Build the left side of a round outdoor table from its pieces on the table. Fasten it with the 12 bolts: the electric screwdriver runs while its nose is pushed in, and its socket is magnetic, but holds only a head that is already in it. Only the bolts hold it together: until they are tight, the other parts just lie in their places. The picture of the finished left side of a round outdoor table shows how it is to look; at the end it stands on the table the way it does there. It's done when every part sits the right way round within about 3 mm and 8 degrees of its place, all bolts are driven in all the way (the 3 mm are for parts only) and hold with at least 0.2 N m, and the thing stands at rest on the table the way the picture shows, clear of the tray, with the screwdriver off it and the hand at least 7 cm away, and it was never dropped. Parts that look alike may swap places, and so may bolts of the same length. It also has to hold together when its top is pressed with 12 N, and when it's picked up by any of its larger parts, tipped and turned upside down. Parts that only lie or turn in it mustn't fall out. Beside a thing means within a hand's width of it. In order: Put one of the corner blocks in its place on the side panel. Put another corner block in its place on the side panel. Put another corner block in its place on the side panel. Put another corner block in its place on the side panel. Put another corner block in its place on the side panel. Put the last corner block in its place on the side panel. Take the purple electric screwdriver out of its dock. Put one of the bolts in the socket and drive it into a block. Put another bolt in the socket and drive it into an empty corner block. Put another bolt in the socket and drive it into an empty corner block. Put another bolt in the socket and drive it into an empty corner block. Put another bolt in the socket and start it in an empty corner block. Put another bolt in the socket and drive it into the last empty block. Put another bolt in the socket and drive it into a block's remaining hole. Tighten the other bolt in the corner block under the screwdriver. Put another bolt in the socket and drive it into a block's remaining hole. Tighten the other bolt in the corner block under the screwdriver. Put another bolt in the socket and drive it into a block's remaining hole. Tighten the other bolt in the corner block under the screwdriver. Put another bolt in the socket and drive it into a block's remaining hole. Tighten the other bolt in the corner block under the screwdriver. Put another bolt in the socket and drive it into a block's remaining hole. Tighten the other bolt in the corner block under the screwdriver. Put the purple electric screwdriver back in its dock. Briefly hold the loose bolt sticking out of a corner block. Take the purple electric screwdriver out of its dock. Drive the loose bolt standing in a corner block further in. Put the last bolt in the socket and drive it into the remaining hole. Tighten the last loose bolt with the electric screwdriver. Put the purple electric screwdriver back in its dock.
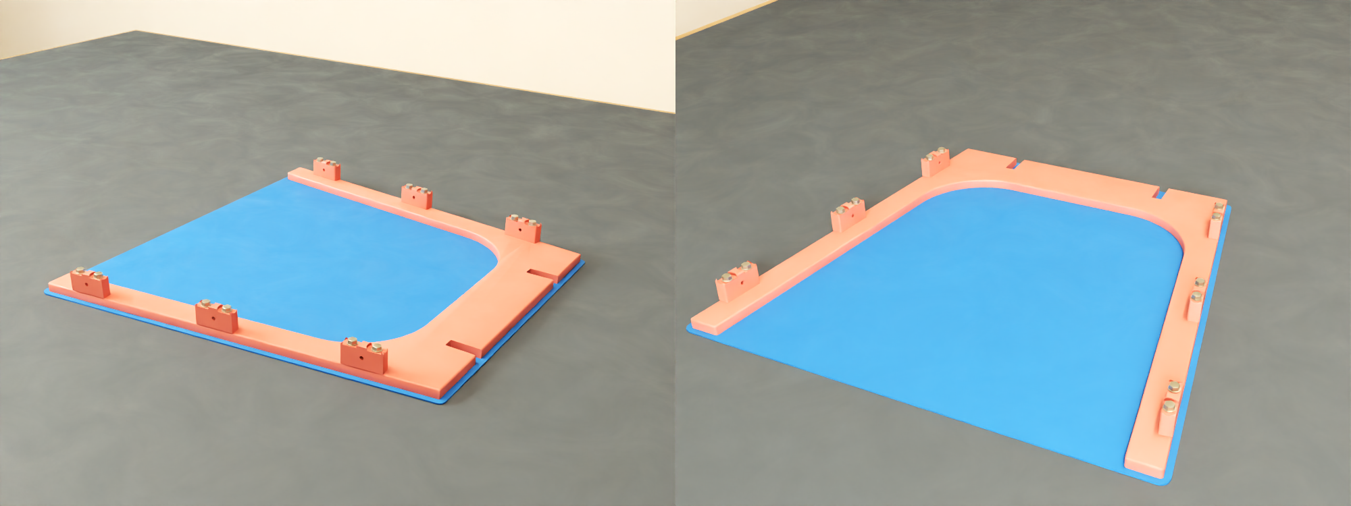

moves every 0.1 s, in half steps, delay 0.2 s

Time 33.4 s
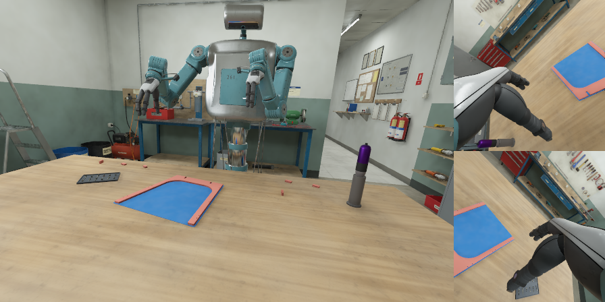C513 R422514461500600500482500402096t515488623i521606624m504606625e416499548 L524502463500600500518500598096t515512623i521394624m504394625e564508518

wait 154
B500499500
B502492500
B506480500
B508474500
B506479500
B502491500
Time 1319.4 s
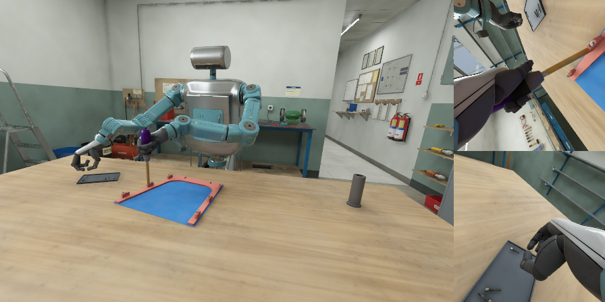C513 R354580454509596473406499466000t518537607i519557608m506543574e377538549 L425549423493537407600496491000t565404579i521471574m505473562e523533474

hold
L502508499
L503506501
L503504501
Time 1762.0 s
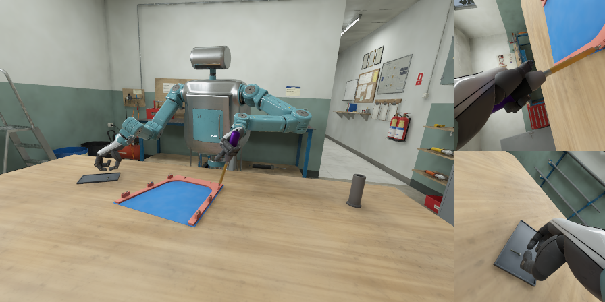C513 R374580459501600492404499473000t518537606i519558608m507543574e395546543 L511549421539555426583513554000t564404579i521471576m505473563e584519487

hold
L500500500
L500500500
hold
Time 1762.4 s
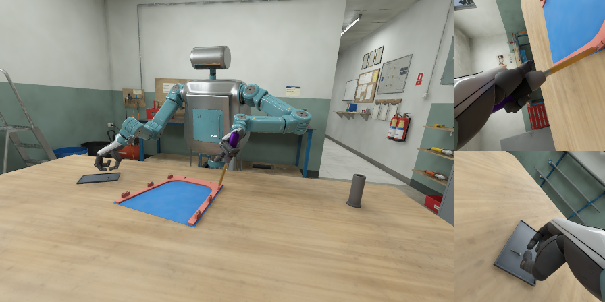C513 R374580459501600492404499473000t518537606i519558608m507543574e395546543 L511549421539555426583513554000t564404579i521471576m505473563e584520487

L498500501
L499502503
hold
L500498500
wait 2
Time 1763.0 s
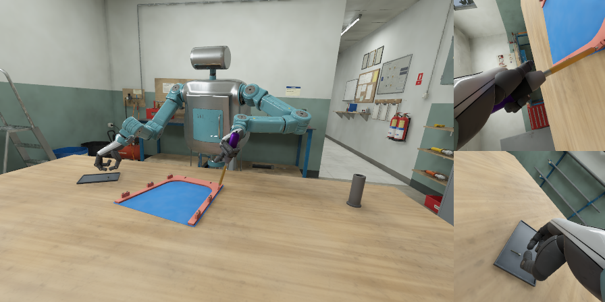C513 R374580459501600492404499473000t518537606i519558608m507543574e395546543 L511550422539556426583513554000t564404579i521471576m505473563e584520487

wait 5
L501500502
hold
L501500502
hold
L499502503
hold
L500498500
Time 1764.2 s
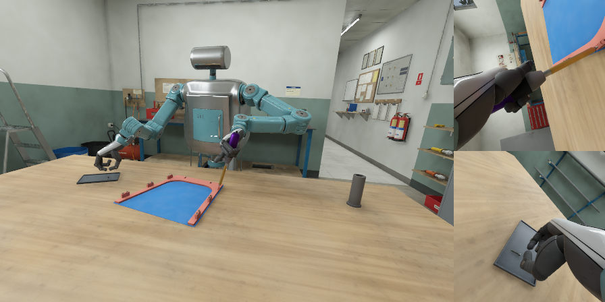C513 R374580459501600492404499473000t518537606i519558608m507543574e395546543 L511550422539555426583514554000t564404579i521471576m505473563e584520487

L500498500
hold
hold
hold
hold
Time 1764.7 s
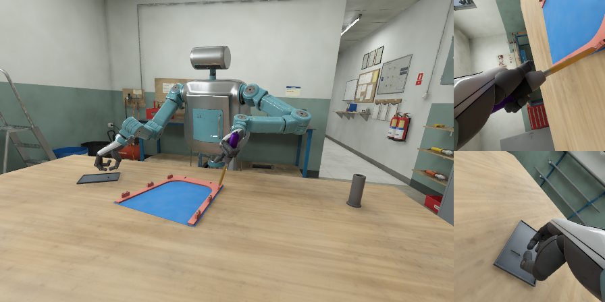C513 R374580459501600492404499473000t518537606i519558608m507543574e395546543 L511550422539555426583513554000t564404579i521470576m505473563e584520487

hold
hold
L501500502
L498502501
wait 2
L501500502
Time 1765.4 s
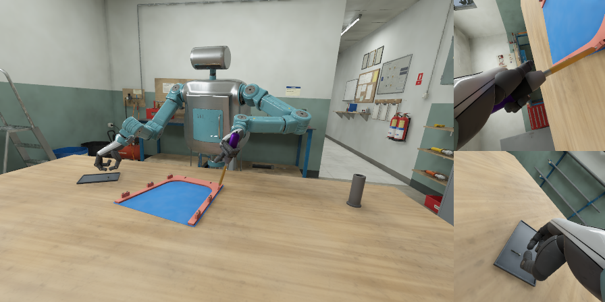C513 R374580459501600492404499473000t518537606i519558608m507543574e395546543 L511550422539556426583513554000t564404579i521470576m505473563e584520487

L501498502
hold
L500500500
hold
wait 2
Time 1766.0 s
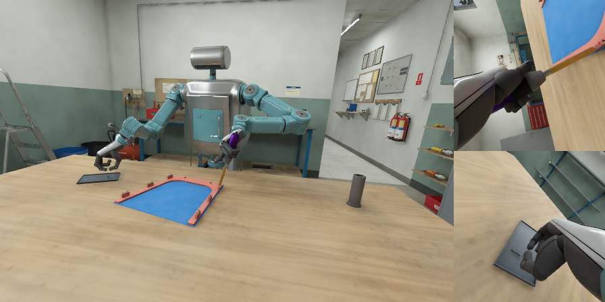C513 R374580459501600492404499473000t518537606i519558608m507543574e395546543 L511550422538556426583514554000t564404579i521470576m505473563e584520487

hold
hold
hold
hold
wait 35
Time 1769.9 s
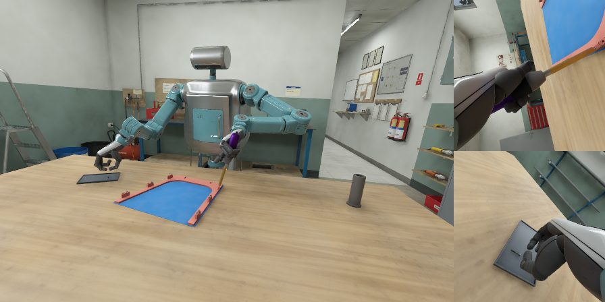C513 R374580459501600492404499473000t518537606i519558608m507543574e395546543 L511550422538556426583514554000t564404579i521470576m505473563e584520487

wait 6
L500500500500498500500
L502500504502490499500
L504500505504484498500
L504500505505480498500
L506500504505480498500
L504500505505480498500
